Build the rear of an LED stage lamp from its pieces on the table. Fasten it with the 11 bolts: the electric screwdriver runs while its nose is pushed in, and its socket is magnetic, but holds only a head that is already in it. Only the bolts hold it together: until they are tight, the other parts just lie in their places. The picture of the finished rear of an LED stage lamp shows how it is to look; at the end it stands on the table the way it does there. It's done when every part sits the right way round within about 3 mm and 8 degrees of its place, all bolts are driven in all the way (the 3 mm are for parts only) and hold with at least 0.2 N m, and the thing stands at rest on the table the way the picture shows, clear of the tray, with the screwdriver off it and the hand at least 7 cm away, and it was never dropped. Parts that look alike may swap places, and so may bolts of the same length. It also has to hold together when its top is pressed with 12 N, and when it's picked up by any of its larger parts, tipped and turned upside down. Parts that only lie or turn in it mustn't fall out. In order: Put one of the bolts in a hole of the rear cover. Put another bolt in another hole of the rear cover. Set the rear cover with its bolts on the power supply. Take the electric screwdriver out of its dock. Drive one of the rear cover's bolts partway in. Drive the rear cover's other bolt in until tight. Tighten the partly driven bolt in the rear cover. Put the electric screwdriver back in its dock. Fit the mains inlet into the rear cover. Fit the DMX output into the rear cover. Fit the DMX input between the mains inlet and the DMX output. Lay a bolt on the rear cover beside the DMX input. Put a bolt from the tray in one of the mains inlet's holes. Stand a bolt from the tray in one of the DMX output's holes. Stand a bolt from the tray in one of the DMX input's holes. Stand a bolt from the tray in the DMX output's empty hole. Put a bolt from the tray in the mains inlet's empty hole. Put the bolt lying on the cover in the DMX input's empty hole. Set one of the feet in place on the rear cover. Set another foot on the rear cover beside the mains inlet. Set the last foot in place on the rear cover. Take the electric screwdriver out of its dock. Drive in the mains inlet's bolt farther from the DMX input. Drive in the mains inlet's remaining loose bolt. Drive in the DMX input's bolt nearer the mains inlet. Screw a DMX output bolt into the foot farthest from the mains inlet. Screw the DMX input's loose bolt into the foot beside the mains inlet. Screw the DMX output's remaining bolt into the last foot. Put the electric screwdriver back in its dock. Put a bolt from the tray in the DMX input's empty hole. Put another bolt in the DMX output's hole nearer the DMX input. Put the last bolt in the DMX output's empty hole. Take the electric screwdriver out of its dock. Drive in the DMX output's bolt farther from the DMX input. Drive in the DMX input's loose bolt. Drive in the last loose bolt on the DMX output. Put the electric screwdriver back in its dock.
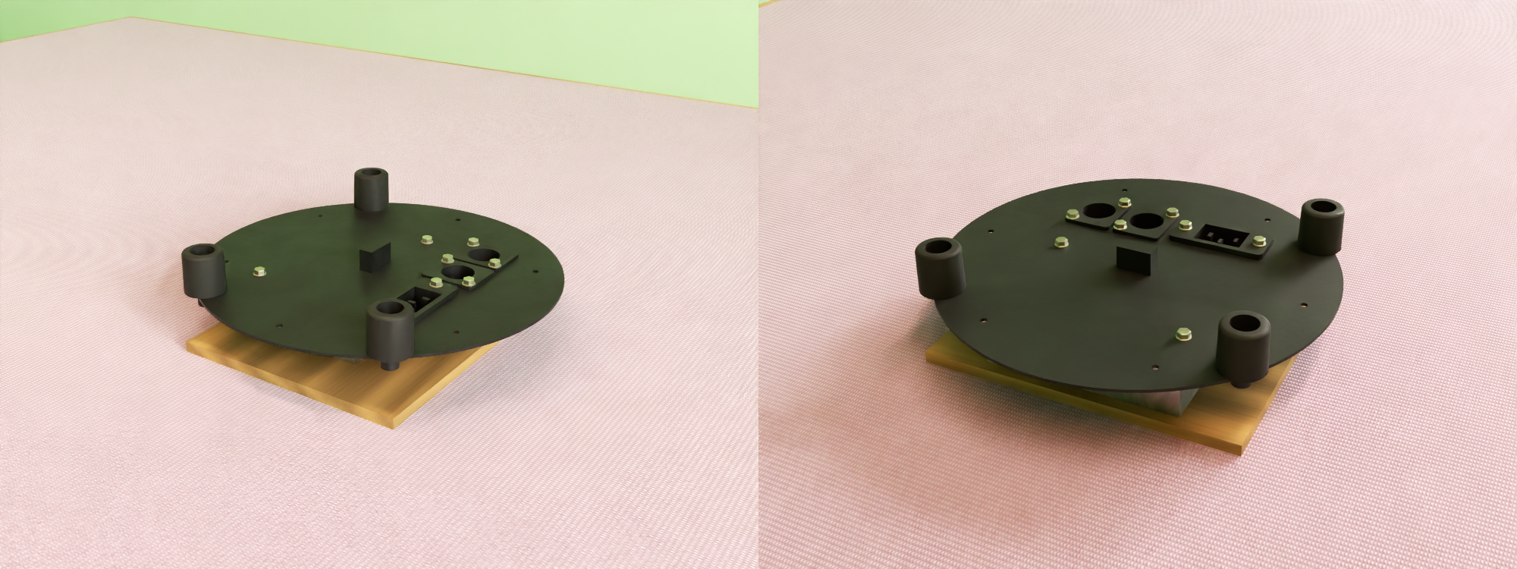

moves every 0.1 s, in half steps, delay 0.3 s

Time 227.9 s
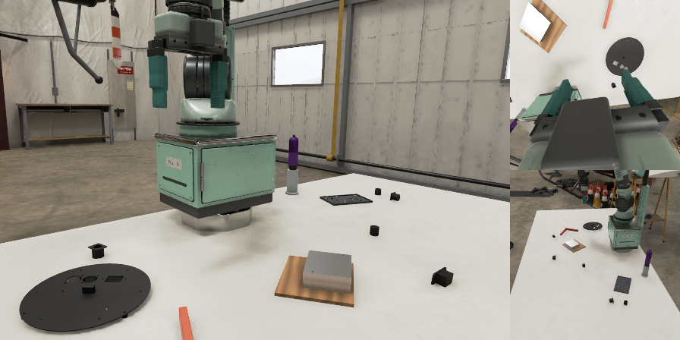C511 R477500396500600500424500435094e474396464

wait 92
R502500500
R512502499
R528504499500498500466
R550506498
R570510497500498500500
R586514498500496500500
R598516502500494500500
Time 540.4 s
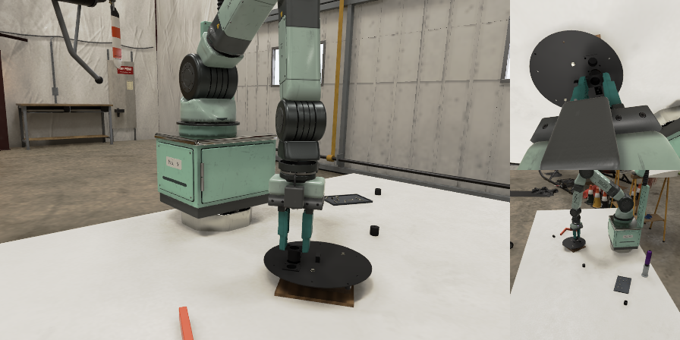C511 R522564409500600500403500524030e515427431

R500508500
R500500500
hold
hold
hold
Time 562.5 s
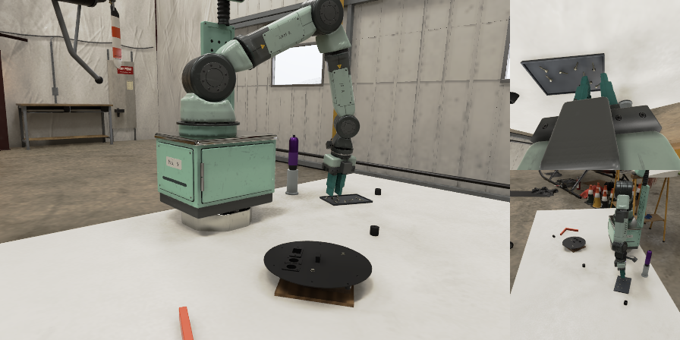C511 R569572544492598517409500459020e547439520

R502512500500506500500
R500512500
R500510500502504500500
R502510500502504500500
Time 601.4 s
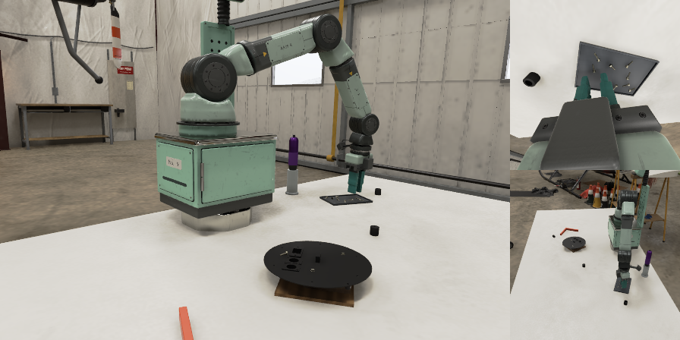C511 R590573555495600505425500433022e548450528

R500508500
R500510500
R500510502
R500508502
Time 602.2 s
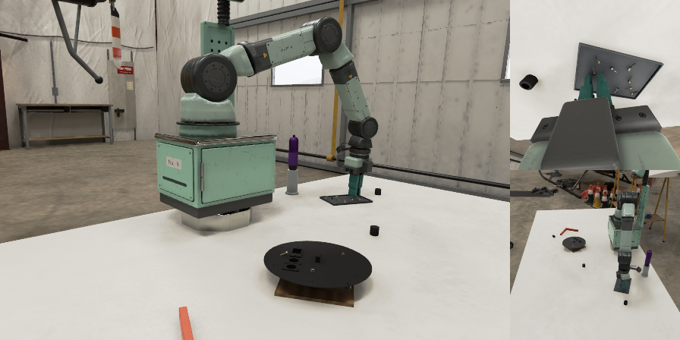C511 R590576555496600505425500433011e549452529

R500506500
R500504500
R500504500
R500504500
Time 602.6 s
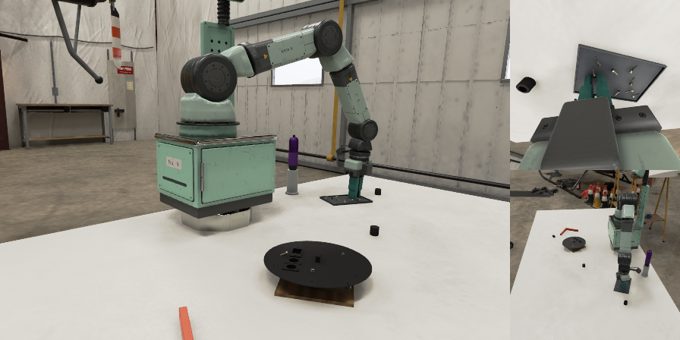C511 R590578555496600505425500433011e549453529

R500500500
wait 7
R500500500500500500489
hold
hold
hold
hold
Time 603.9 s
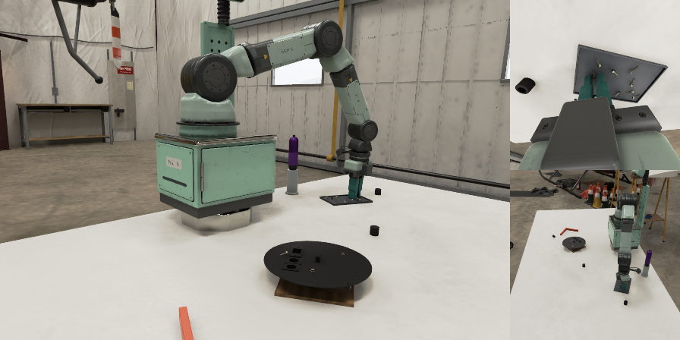C511 R590578555496600505425500433006e549453530

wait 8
R500496498
R502490496500498502500
R503482484502494504500
R507478466504492506500
R513474441508486508500
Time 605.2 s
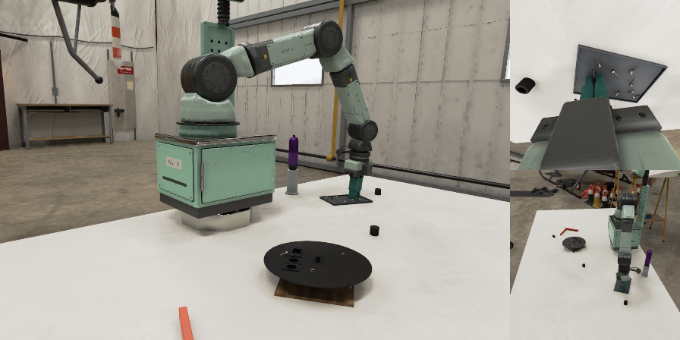C511 R590578555496600505426500433006e549453529

R517474423513482511500
R516476409515478515500
R514478399513474517500
R511480395513474517500
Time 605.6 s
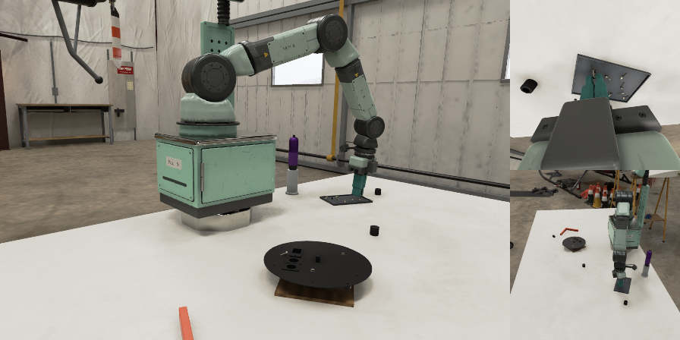C511 R592573546491599509431500427006e554449516

R505484396513474519500
R499484394513472521500
R495482394511472522500
R490484398509474522500
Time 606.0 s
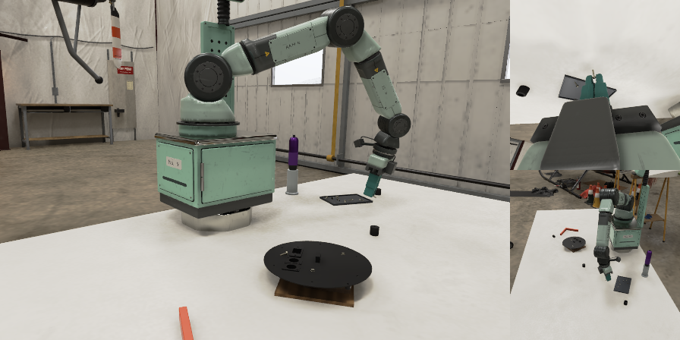C511 R594568524476596515446500416006e558451495

R483486397507472522500
R480486401507472524500
R475486397507472526500
R470488399505472526500
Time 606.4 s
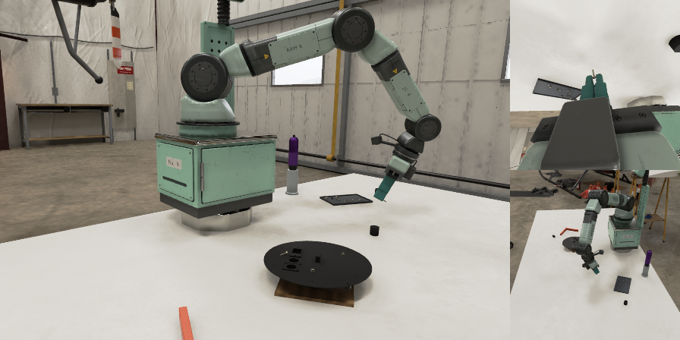C511 R593565502458589516464500407006e560456480

R464490405503470524500
R458490406501470524500
R454488410501470524500
R450490414499470526500
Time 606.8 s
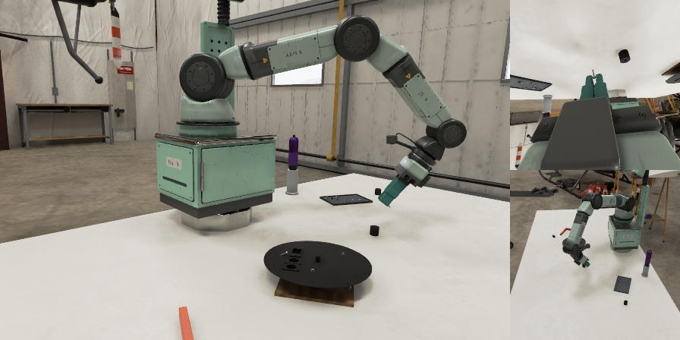C511 R587562480440579509484500401006e560462472

R444490418497470526500
R443492422497472524500
R439492423495472524500
R437492429495470526500
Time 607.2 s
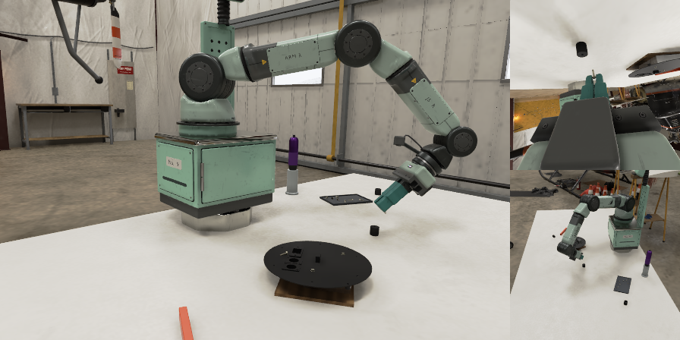C511 R577559461425566495507499400006e560465468

R435492435493470524500
R431494439491470524500
R429496443491470522500
R426498447489470523500
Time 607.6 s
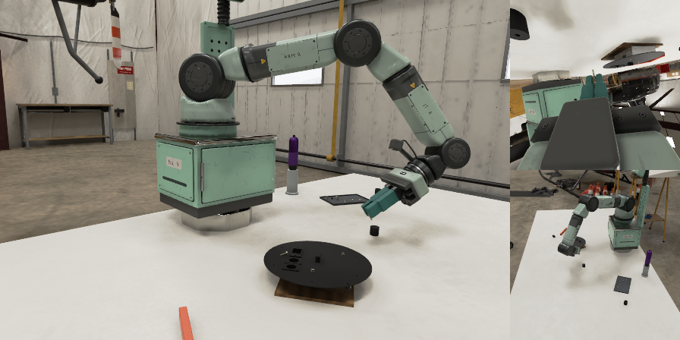C511 R563558445417551476528500404006e560464467

R426498453487472521500
R422500457487470521500
R424502465487470521500
R429506471487474519500
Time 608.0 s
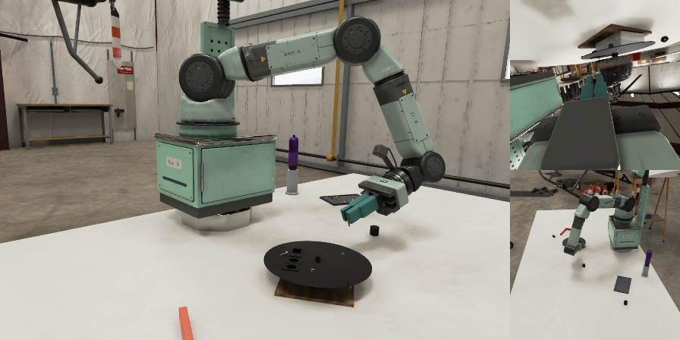C511 R547557432418534455548500412006e560464469

R435510475487476515500
R451514482490482510500e509532514
R468516489494488508500
R484514495496494504500
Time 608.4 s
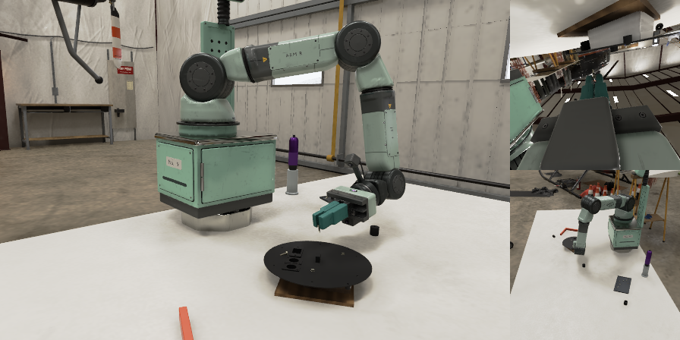C511 R532557425425517436565500424006e562468474

R496508500
R500504500
R500502500
hold
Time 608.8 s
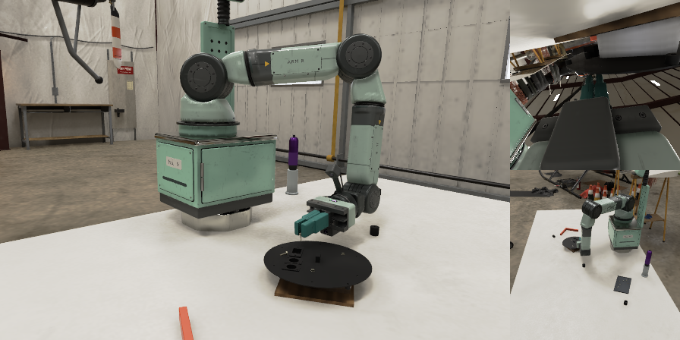C511 R526560423430511429571500430006e563473475

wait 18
R498502500
R494504502
R494504502
R498504502
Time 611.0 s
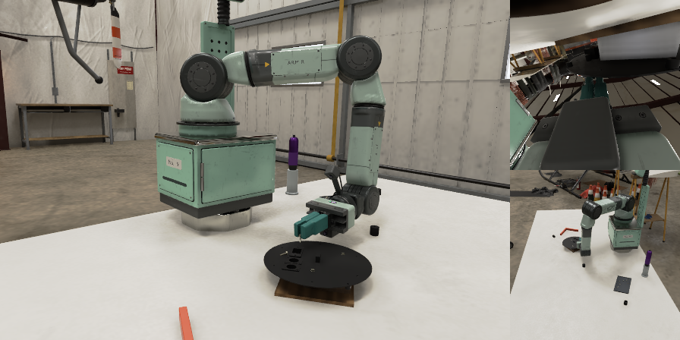C511 R526561423430511430571500429006e563473475

R500504500
R500506500
hold
R500504500
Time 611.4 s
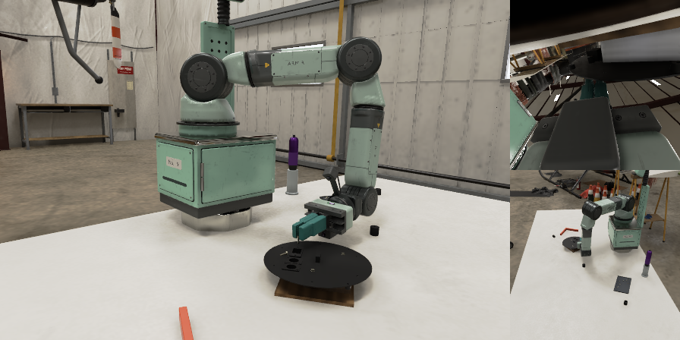C511 R525562423430511429571500430006e563474476

R500506500
R500506500
R500504500
R500504500
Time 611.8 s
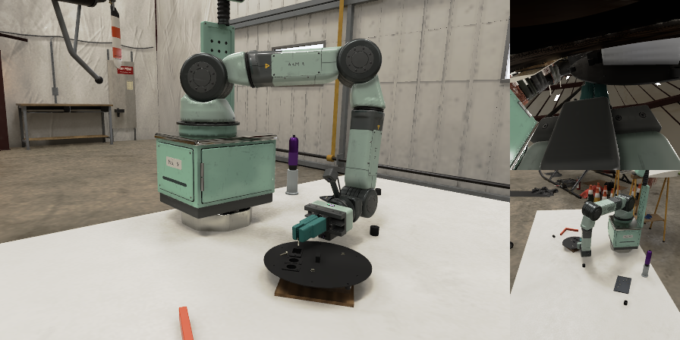C511 R525563423430511430571500429006e563475475

R500506500
R500506500
R500506500
R500506500
